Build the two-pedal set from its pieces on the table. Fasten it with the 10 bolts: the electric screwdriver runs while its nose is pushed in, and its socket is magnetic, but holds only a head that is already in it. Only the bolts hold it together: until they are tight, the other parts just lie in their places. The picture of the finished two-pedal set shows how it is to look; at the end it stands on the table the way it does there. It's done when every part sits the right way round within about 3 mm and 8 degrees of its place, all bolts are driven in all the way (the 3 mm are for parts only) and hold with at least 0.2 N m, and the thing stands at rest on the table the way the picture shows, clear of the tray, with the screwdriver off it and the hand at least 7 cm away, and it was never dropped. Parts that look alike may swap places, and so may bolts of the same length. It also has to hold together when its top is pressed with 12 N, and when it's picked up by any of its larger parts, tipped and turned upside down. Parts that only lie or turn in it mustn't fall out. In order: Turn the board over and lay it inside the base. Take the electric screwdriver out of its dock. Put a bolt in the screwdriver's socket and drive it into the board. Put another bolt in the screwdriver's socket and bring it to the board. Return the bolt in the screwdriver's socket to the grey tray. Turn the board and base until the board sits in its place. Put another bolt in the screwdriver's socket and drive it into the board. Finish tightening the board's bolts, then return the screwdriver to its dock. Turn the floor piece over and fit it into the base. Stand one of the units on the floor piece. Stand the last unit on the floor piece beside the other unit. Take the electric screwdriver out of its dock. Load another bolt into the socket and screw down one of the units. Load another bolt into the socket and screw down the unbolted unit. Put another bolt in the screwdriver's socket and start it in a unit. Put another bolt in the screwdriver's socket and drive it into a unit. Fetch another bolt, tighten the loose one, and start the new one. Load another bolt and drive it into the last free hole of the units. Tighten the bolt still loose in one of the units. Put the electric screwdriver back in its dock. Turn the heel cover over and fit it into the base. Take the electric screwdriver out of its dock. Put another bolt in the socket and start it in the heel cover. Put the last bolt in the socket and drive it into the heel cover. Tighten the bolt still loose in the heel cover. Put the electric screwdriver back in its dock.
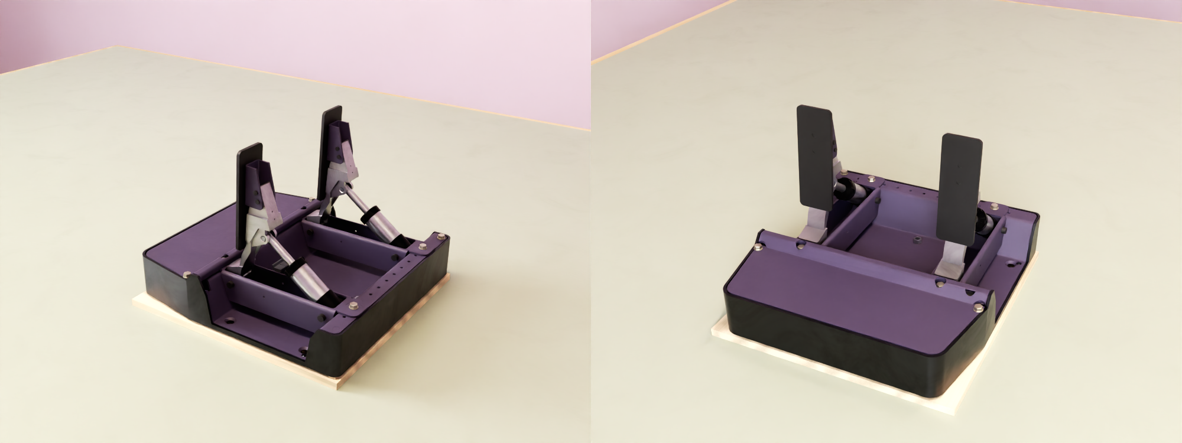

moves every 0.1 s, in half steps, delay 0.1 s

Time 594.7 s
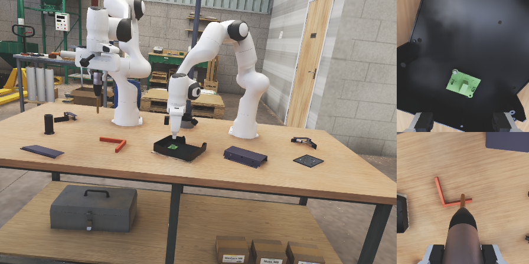C517 R391554573500600500403500524037e389469688 L478615589500600500503500400060e534487656

L500506500500540500500
L502508499500526500500
L500506500501512502500
L500504500501504502500
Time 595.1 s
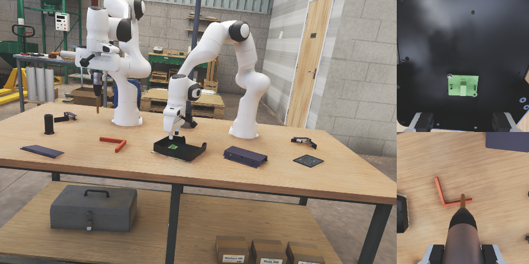C517 R391554573500600500403500524037e389469688 L478616588500600500472500404060e535487654

hold
hold
hold
hold
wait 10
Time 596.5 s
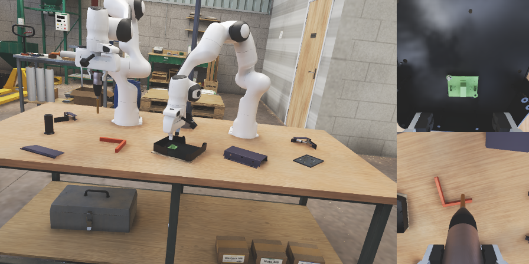C517 R391554573500600500403500524037e389469688 L478617588499600500470500405060e535488653

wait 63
L500502500
L500506500
L500512500500502500500
L502522499
L502530499
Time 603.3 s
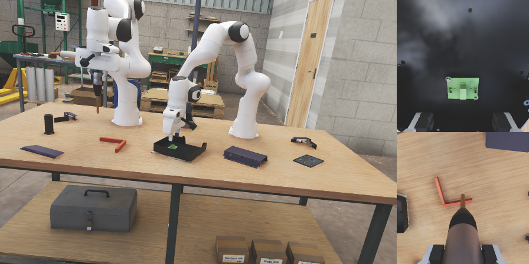C517 R391554573500600500403500524037e389469688 L478619588499600500469500405060e534488653

L502536499
L500536500500502500500e478522493
L500532500
L498524501
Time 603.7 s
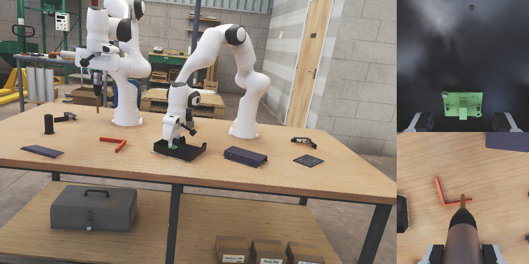C517 R391554573500600500403500524037e389469688 L478626588500600500468500405060e531492650

L500516500
L500514500
L500510500
L500506500
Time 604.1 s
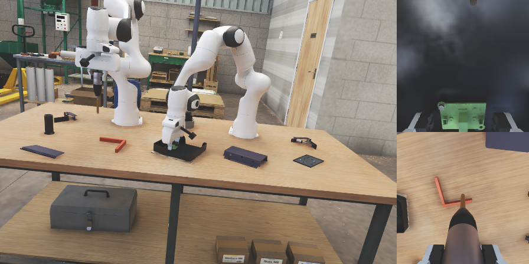C517 R391554573500600500403500524037e389469688 L478629588500600500468500405060e529495649

L501504502
hold
L500502500
hold
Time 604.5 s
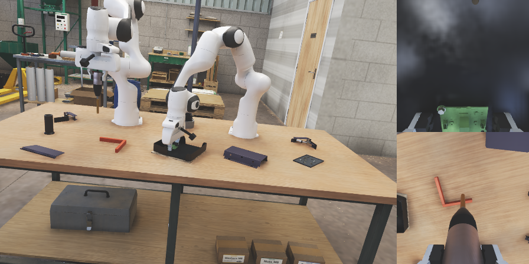C517 R391554573500600500403500524037e389469688 L478630588499600500469500405060e528495649

hold
L500500500500500500497
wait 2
L500500500500500500497
hold
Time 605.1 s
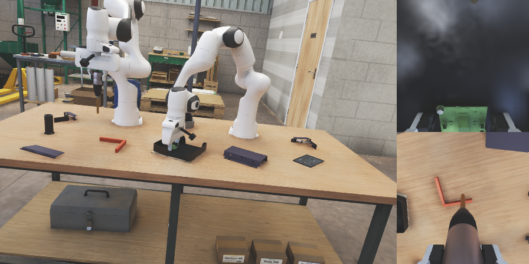C517 R391554573500600500403500524037e389469688 L478631588499600500469500405057e528495649

L500500500500500500497
hold
L500500500500500500497
hold
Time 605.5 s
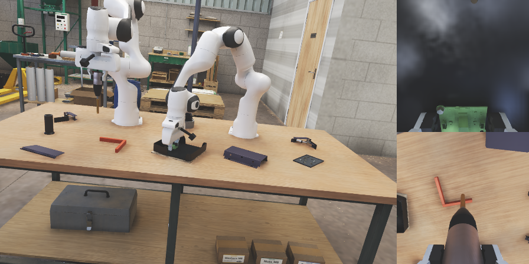C517 R391554573500600500403500524037e389469688 L478631588499600500469500405051e528495649

L500500500500500500497
hold
L500500500500500500497
hold
L500500500500500500497
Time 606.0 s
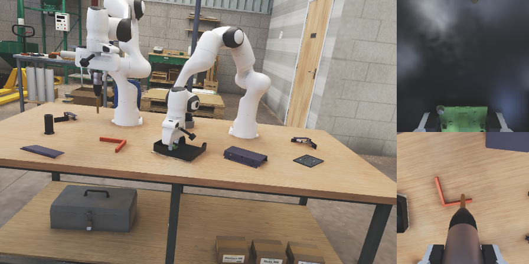C517 R391554573500600500403500524037e389469688 L478631588499600500469500405045e528495649

hold
hold
L500500500500500500497
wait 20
L500500500500500500490
L500500500500500500490
L500500500500500500490
hold
hold
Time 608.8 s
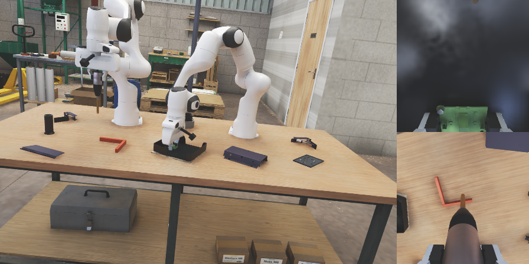C517 R391554573500600500403500524037e389469688 L478631588499600500469500405044e528495649

hold
hold
L500502500500496500500
L500502500500492500500
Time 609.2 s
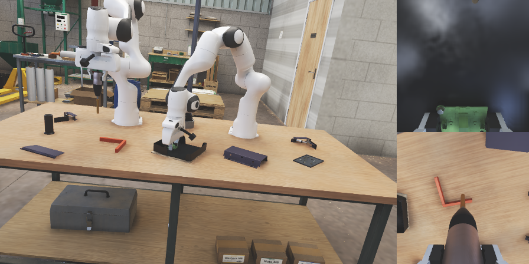C517 R391554573500600500403500524037e389469688 L478631588499600500469500405044e528495649

L502502499500488500500
L501502497500486500500
L501502497499484498500
L503502497499482498500
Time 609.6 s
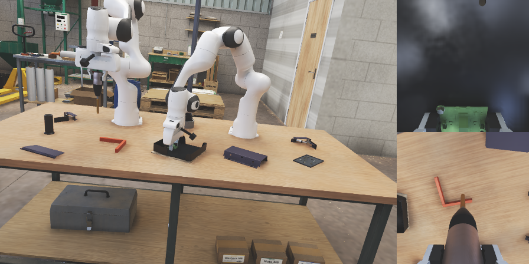C517 R391554573500600500403500524037e389469688 L478631588499600500475500403044e528495649

L504502499500482500500
L504502499500482500500
L504502499500482500500
L502502499500484500500
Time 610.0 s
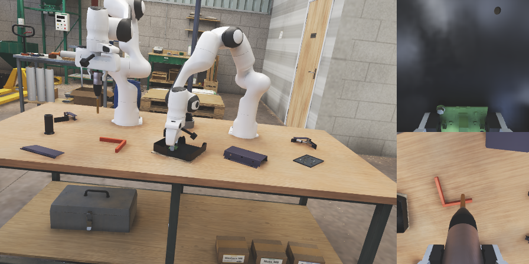C517 R391554573500600500403500524037e389469688 L479631588500600500488500401044e527496649

L502502499500486500500
L502502499500486500500
L502502499500490500500
L502502499500492500500
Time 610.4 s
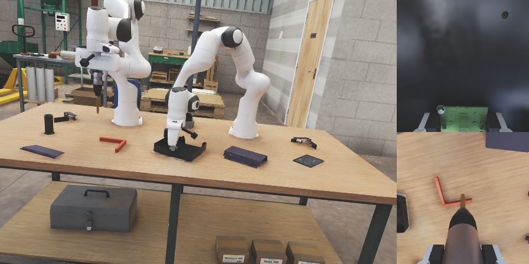C517 R391554573500600500403500524037e389469688 L479631587500600500496500400044e527496650

hold
L504502499
hold
L503502497
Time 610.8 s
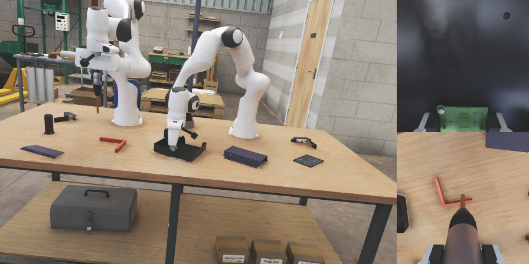C517 R391554573500600500403500524037e389469688 L479631587500600500497500400044e527496650

hold
hold
hold
hold
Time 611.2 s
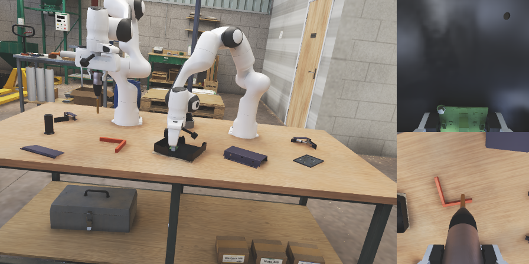C517 R391554573500600500403500524037e389469688 L479631587500600500498500400044e527496650

hold
hold
hold
hold
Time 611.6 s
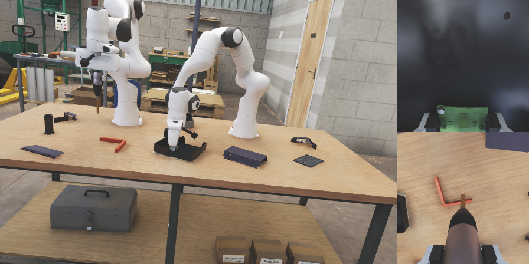C517 R391554573500600500403500524037e389469688 L479631587500600500498500400044e527496650

hold
hold
hold
hold
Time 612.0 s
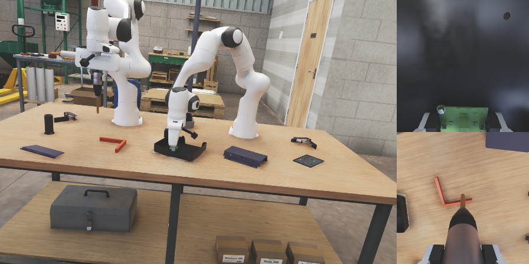C517 R391554573500600500403500524037e389469688 L479631587500600500498500400044e527496650

hold
hold
hold
hold
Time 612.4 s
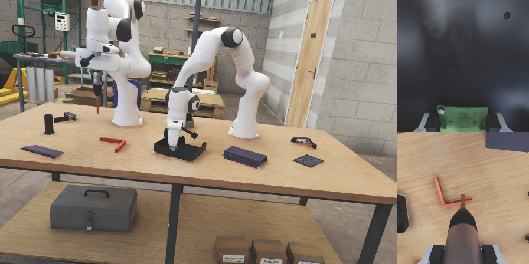C517 R391554573500600500403500524037e389469688 L479631587500600500498500400044e527496650

hold
hold
hold
hold
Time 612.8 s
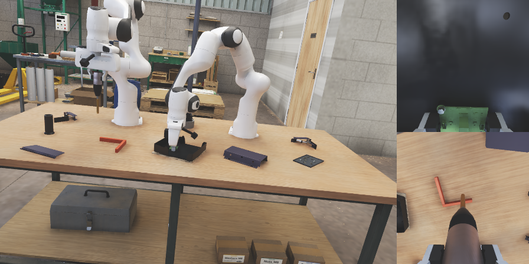C517 R391554573500600500403500524037e389469688 L479631587500600500498500400044e527496650

hold
hold
hold
hold
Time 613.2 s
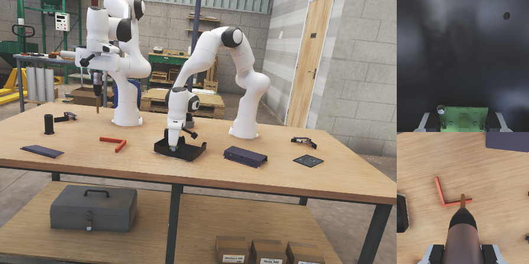C517 R391554573500600500403500524037e389469688 L479631587500600500498500400044e527496650

hold
hold
hold
hold
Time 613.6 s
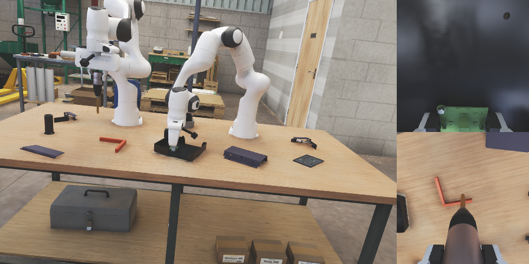C517 R391554573500600500403500524037e389469688 L479631587500600500498500400044e527496650

hold
hold
hold
hold
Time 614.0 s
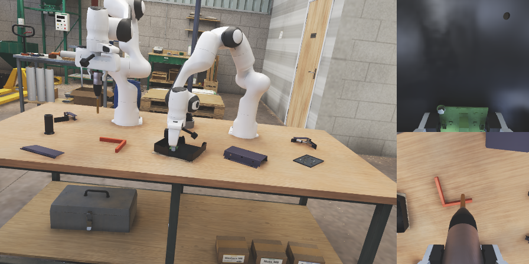C517 R391554573500600500403500524037e389469688 L479631587500600500498500400044e527496650

hold
hold
hold
hold
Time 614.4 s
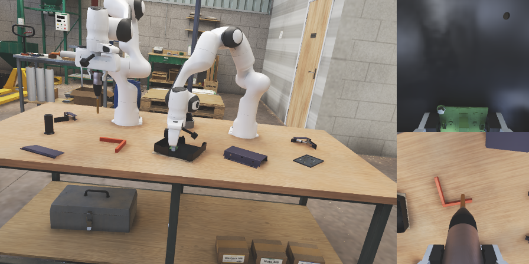C517 R391554573500600500403500524037e389469688 L479631587500600500498500400044e527496650

hold
hold
hold
hold
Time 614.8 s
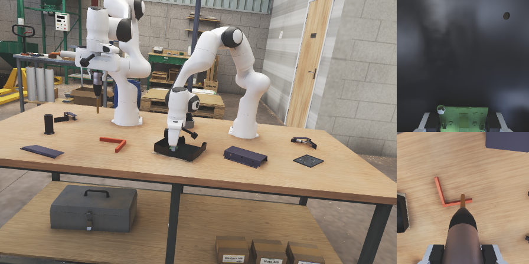C517 R391554573500600500403500524037e389469688 L479631587500600500498500400044e527496650

hold
hold
hold
hold
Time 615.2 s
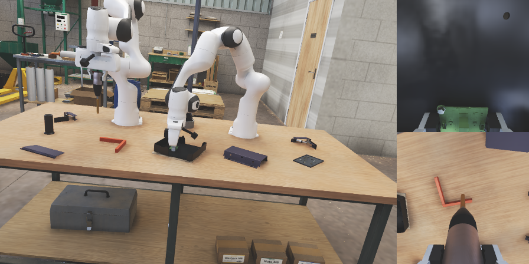C517 R391554573500600500403500524037e389469688 L479631587500600500498500400044e527496650

hold
hold
hold
hold
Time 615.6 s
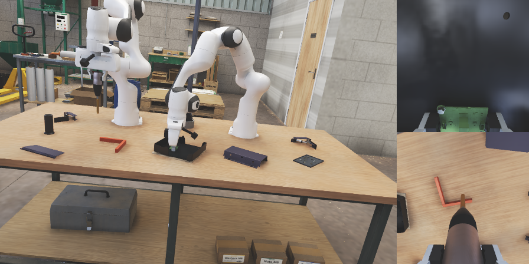C517 R391554573500600500403500524037e389469688 L479631587500600500498500400044e527496650

hold
hold
hold
hold
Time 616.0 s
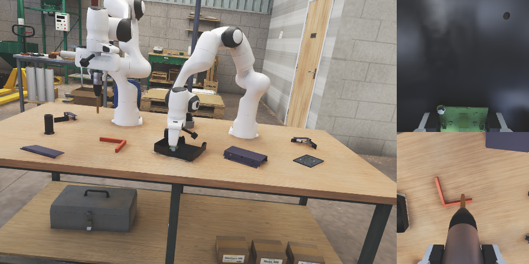C517 R391554573500600500403500524037e389469688 L479631587500600500498500400044e527496650

hold
hold
hold
hold
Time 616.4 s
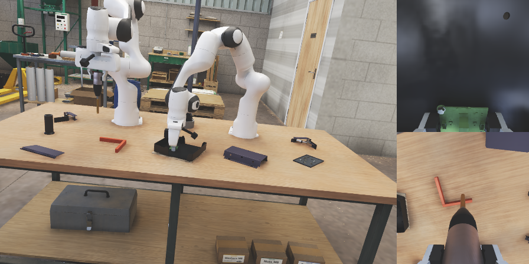C517 R391554573500600500403500524037e389469688 L479631587500600500498500400044e527496650

hold
hold
hold
hold
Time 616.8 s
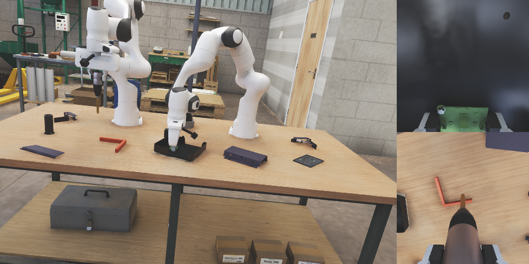C517 R391554573500600500403500524037e389469688 L479631587500600500498500400044e527496650

hold
hold
hold
hold
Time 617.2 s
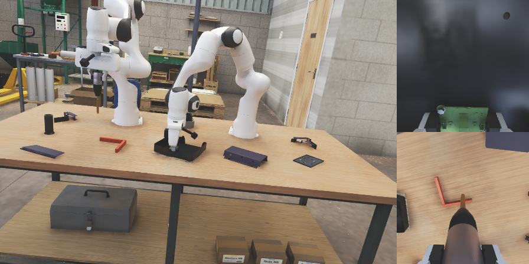C517 R391554573500600500403500524037e389469688 L479631587500600500498500400044e527496650

hold
hold
L502500499500496500514
hold
